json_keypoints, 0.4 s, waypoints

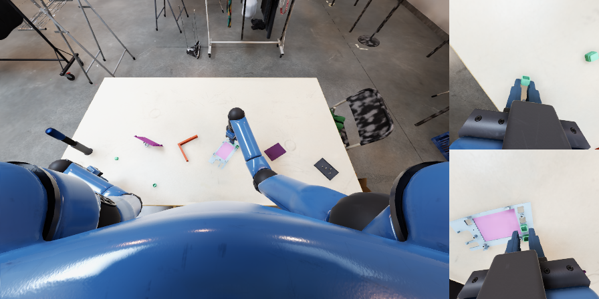R 541 -52 54, 0 0 -100, 78 -62 0, 21. L 293 642 40, 2 2 -100, 84 -55 0, 16. Base. Head 0 63. Camera 93 1 822, 45 0 -89, 0 -100 0
{"right": {"points": [540.9, -52.7, 174.1, 525.4, -39.6, 54.1, 557.4, -65.0, 54.1]}, "left": {"points": [290.8, 638.8, 159.7, 307.8, 631.8, 39.8, 277.8, 651.4, 39.7]}, "base": [0.0, 0.0, 0.000], "head": [0.000, 1.104]}

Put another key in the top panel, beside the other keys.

{"right": {"points": [540.8, -53.3, 174.1, 525.4, -40.1, 54.1, 557.3, -65.4, 54.1]}, "left": {"points": [318.7, 526.2, 168.9, 344.5, 532.9, 51.5, 332.9, 549.2, 51.5]}, "base": [0.0, -0.1, 0.000], "head": [0.002, 1.104]}
